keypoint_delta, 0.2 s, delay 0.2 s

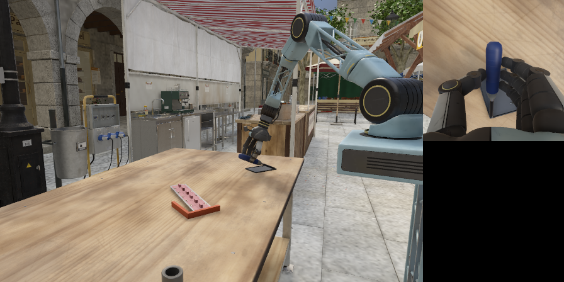R 212 342 1504, -36 93 -7, -19 0 98, 25, tips 0 -26 175, 30 22 178, 0 22 178, -30 22 178. Base. Camera 1177, 0 16 99, 100 0 0

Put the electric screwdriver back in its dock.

R483488495497499515503499486t500525489i500488496m500487495r500483493 B500500500
